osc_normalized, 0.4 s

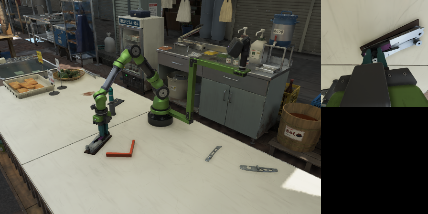R 392 -56 50, 1 0 -100, 98 21 1, 18. Camera 954 982 785, -62 -64 -45, -72 69 1

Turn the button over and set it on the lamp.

[0.003, 0.001, -0.003, 0.000, 0.000, 0.000, 0.29]
